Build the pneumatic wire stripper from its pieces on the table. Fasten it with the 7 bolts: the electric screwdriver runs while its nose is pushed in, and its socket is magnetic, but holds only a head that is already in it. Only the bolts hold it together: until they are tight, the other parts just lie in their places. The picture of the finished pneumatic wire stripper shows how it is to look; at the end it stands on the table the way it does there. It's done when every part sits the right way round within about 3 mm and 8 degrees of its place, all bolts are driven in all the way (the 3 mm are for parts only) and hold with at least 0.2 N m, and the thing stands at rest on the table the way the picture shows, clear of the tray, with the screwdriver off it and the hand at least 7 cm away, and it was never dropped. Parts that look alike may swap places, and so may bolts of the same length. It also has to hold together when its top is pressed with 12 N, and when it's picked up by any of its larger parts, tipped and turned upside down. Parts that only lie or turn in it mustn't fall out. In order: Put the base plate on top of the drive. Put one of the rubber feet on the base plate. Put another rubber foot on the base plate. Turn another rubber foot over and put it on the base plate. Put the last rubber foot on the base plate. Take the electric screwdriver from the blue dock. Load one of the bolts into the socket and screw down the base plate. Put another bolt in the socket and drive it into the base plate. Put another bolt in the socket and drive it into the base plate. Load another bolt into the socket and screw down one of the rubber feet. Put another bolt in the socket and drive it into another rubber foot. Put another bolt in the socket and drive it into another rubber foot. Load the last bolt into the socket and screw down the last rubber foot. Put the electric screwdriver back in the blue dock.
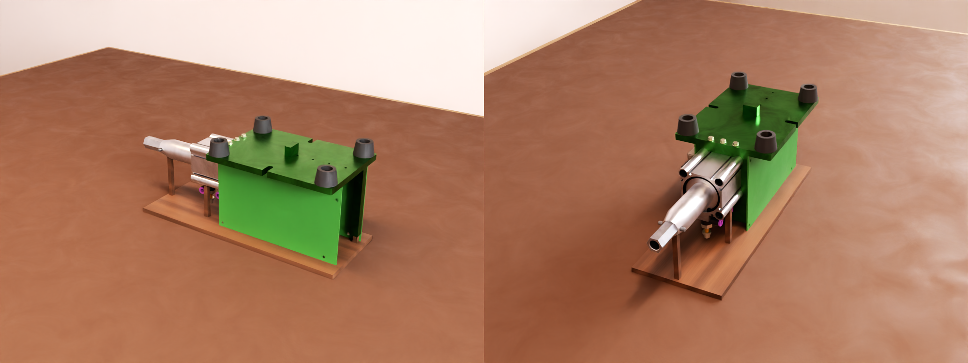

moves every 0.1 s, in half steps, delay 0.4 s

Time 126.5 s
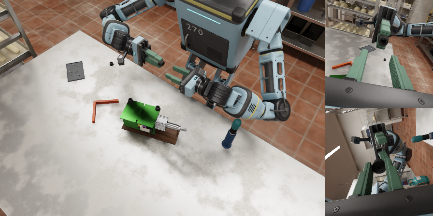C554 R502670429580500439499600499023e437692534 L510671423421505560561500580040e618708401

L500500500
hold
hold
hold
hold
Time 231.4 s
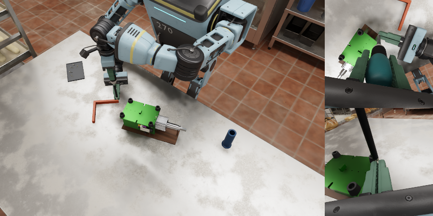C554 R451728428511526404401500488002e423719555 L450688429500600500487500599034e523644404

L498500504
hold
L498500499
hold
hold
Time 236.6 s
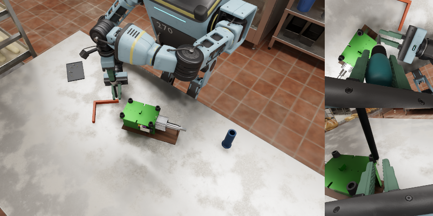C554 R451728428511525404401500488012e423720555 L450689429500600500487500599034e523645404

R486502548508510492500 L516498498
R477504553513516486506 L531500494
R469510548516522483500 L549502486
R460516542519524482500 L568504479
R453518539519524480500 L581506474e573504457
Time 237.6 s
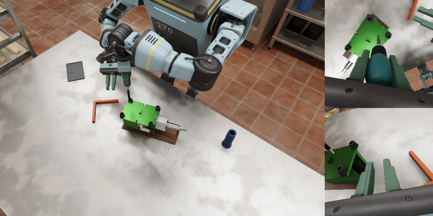C554 R437732447494543410403520516018e424716572 L471690422499600500487500599034e541646392

R450522542519524480500 L573518477
R450520542519524482500 L552522481
R450520540519524482500 L525522491e532506496
R451520538519524482500 L509518499
R450522540519526482500 L501510503
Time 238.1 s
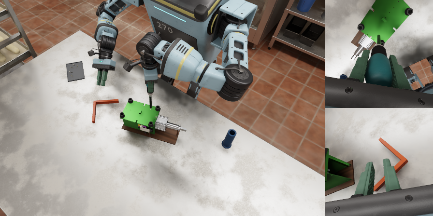C554 R423738459484561422415532542018e421710577 L494694415499600500487500599034e565650385

R454520541519526480500 L499506502
R458518543519524480500 L500500500
R456516542519524482500
R454516541519524482500
R452516540519524482500
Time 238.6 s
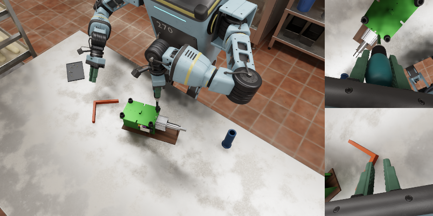C554 R410743470480576439435537567018e418704581 L497698415500600500488500599034e568652385

R451516542519524482500
R453518543519524480500
R454518541519524480500
R457516540519524482500
R459514541519524482500
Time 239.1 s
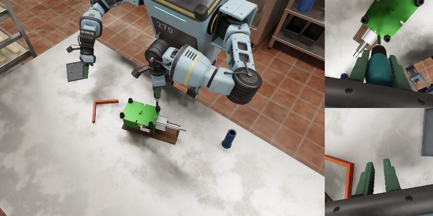C554 R397748482484589457459533585018e414699582 L498698415500600500487500599034e569652385

R458516543519524482500
R456516542519524482500
R456516542519524480500
R454514541519524482500
R457516540519524482500
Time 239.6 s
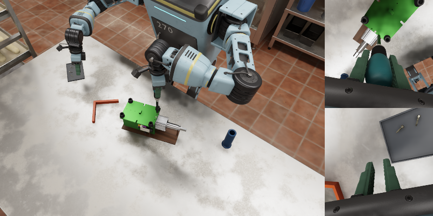C554 R385752493494597477486522596018e412697580 L498698414500600500487500599034e569652385

R465524535519524482500
R477532527517520486500
R488532512509510493500
R495524502
R497512501
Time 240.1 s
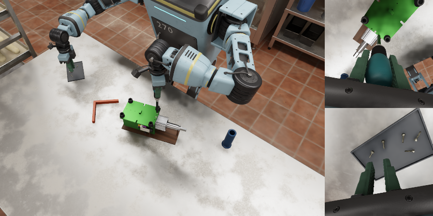C554 R374758504509599494512505599018e409698573 L498698415500600500487500599034e569652385

R502504501
hold
R500500500
hold
hold
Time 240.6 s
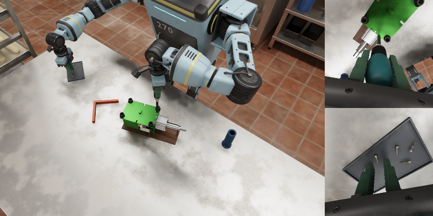C554 R372763506512599497516501599018e410700570 L498698415500600500487500599034e569652385

hold
hold
hold
hold
hold
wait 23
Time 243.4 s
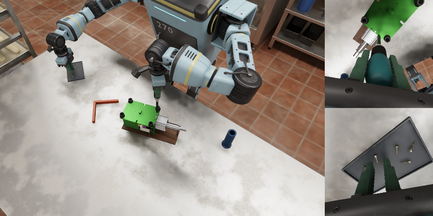C554 R372763506512599497516501599018e410700570 L498698415500600500487500599034e569652385

hold
hold
hold
hold
hold
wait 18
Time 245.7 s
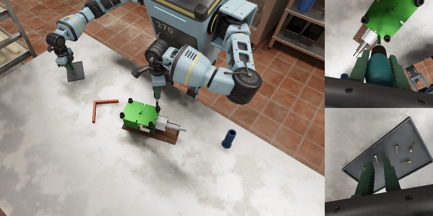C554 R372763506512599497516501599018e410700570 L498698415500600500487500599034e569652385

R500500500500500500492
R498502499 L500500500
R497508497 L500504500
R499510497501502498500 L498504499
R499508497
R498506499 L500502500
R499506502 L502506501
R499506502
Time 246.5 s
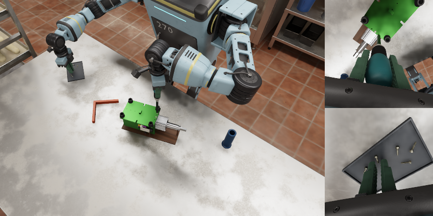C554 R372764506512599497516501599009e410701569 L498699415500600500487500599034e568652385

L500500500
R500502500
R500502500500500500491
hold
hold
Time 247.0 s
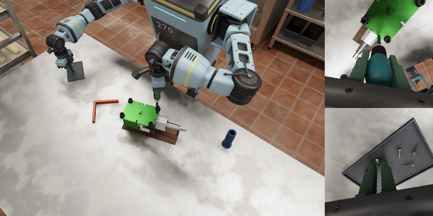C554 R372765506513599498517500599009e410701569 L498700414500600500487500599034e569653385

hold
hold
hold
hold
hold
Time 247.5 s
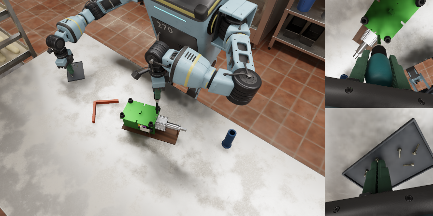C554 R372765506513599498517500599001e410701569 L497700414500600500487500599034e569653385

hold
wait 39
R500494500 L500502500
R501482498 L500506500
R502468494496496505500 L500508500
R507458490492488509500 L500512500
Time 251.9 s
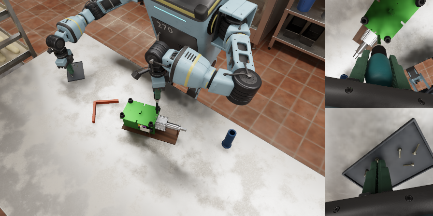C554 R372765506513599498517500599002e410701569 L497700414500600500487500599034e569653385

R513460484488482512500 L500512500
R521466476486482513500 L500510500
R525476472486482513500e499486523 L500512500
R527482468486482513500 L500510500
R532486466486482513500
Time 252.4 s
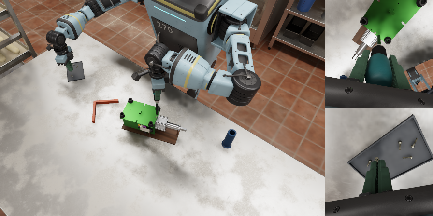C554 R373757503506600493509507599002e409698573 L497702414500600500487500599034e569654385

R532486466486482513500 L500508500
R533490464488482512500
R531492463487482514500
R530492465486482513500
R529490467486482513500
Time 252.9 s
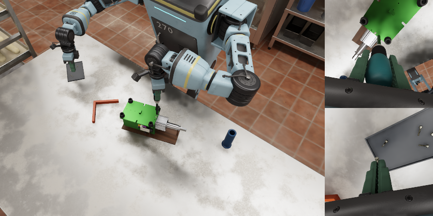C554 R381752495495598480490520598002e410696578 L497703414500600500487500599034e568655385

R531490468486482513500
R533488468486482513500 L500508500
R533488468486482513500 L500510500
R534490467487482514500
R533490464487482514500
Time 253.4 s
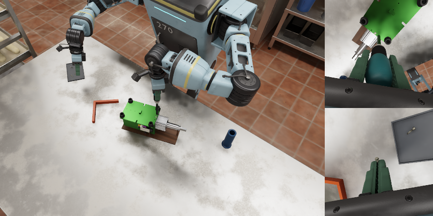C554 R390749485487593466470529591002e412698579 L497703414500600500487500599034e568655385

R529490462486482513500 L502508501
R528490464486482513500
R534490467486482513500 L501510498
R536490466486484513500
R532490466487484514500
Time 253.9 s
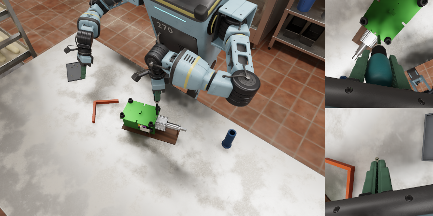C554 R399746476482586452451535580002e414701579 L497703414500600500487500599034e568655385

R534488467487482514500 L500508500
R534486467486482513500
R534486467486482513500
R535488465486482513500 L502508501
R535488463486482513500 L502510501
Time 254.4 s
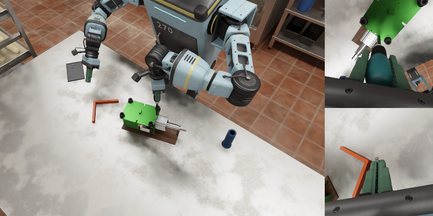C554 R408743466480576438433536565002e417706577 L497703414500600500487500599034e569655385

R537486464487482514500
R536486466487482514500
R538490468486482513500
R537490470486482513500 L500508500
R539488469487482514500
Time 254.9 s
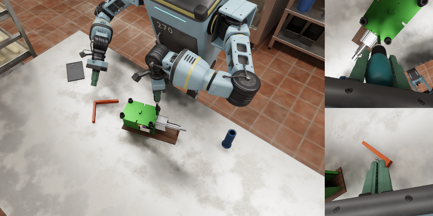C554 R418739457482565426419533548002e420711574 L497703414500600500487500599034e569655385

R538486468487482514500e503508484
R536488466486482513500
R536490466486482513500 L500510500
R538490466486482513500
R538488466487482514500 L499508497
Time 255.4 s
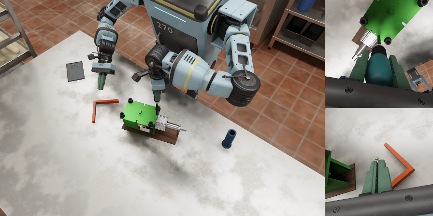C554 R428736448488552416408526529002e423715570 L497703414500600500487500599034e569655385

R538488466487482514500
R536488467486482513500 L500508500
R536488467486482512500 L500510500
R538488466488482512500
R538490466487482514500
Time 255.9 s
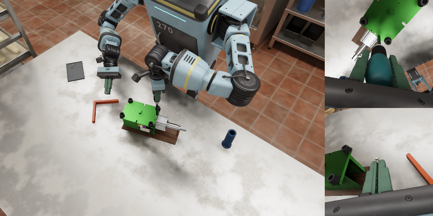C554 R439733438497540408402515510002e424719563 L497704414500600500487500599034e568655385

R533488473488484512500
R523488482490488509500
R513490490493492506500 L502508501
R505496498
hold
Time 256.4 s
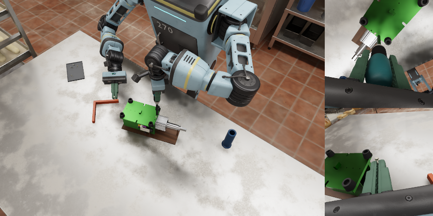C554 R449729430508529405400503492002e424720556 L497704414500600500487500599034e568655385

R500500500 L500510500
hold
hold
hold
hold
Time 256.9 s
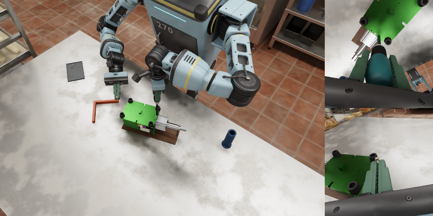C554 R451728428511526404401500488002e424720555 L497704414500600500487500599034e569655385

hold
hold
hold
hold
hold
hold
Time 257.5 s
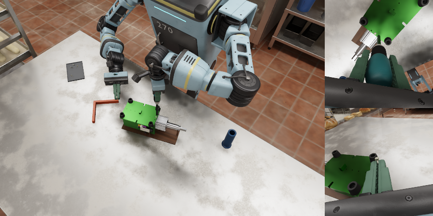C554 R451728428511526404401500488002e424720555 L497704414500600500487500599034e569655385

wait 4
L500508500
hold
hold
hold
L500504500
L500492500
L496476500
L483450504500496500500
L466430509500494500500e463458506
L439442522500492500500
L413458530500490500500
L402466530500488500500
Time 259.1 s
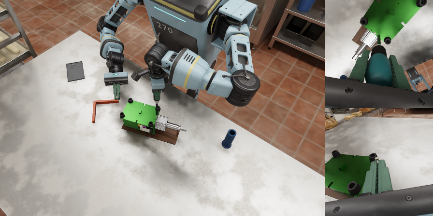C554 R451728428511526404401500489002e424720555 L496698414500600500486500599034e567652385

L405466523499488502500
L414468518499488502500
L429476513499488502500e438478532
L455498509
L481516503
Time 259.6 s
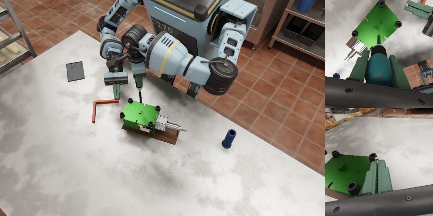C554 R451728428511526404401500489002e424720555 L473686421500600500476500597034e544644392

L497516501
hold
hold
hold
hold
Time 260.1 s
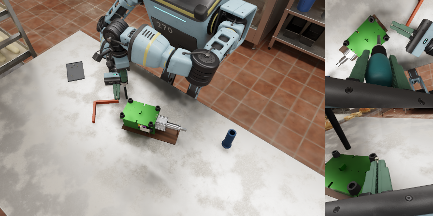C554 R451728428511526404401500488002e424720555 L463685424500600500471500596034e534643396

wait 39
L495498502500498500500
L482500506500496500500
L467500512500494500500
L455498518500492500500
L453500519500492500500
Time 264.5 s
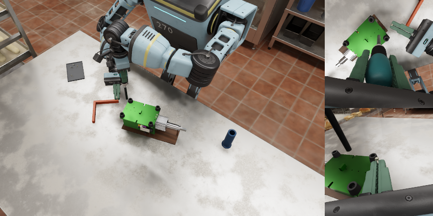C554 R451728428511526404401500488002e424720555 L463686424500600500471500596034e534643396

L462504517499494502500
L476508511499496502500
L489508504
L497506501
L502502501
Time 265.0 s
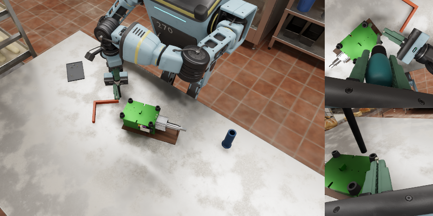C554 R451728428511526404401500489002e424720555 L453686428500600500465500594034e524643403

L502502501
L500502500
L498500499
L497500497
L499500497
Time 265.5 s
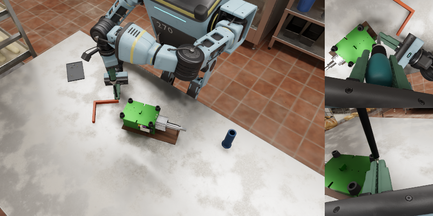C554 R451728428511526404401500488002e424720555 L451688429499600500464500593034e523644404

L503500499
L504500502
hold
R500498500 L498500499
hold
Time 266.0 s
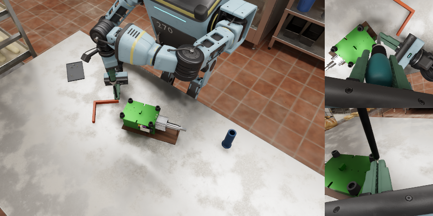C554 R451728428511527404401500489002e424720555 L450689428499600500464500593034e523645403

hold
hold
hold
hold
hold
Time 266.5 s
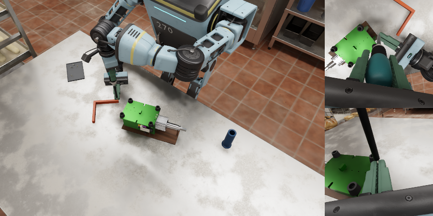C554 R451728428511526404401500489002e424720555 L450689428499600500464500593034e523645404

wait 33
R500500500500498500514
R500500500500500500510
hold
R501500509
R499500522
R491504537504504495500 L507498499
R481506550511512489506 L518498494e515494489
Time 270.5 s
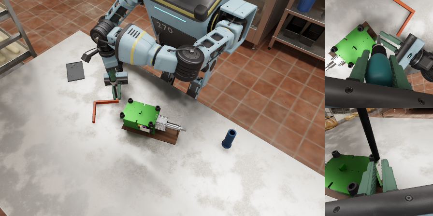C554 R451728428511526404401500489012e424720555 L450689428499600500464500593034e523645404

R473508554515520485500 L535502484
R464512550516524483500 L555504473
R455516548517526481500e503490543 L570506465
R449518548518526479500 L577504461
R447518547519526482500 L581504463e579504462
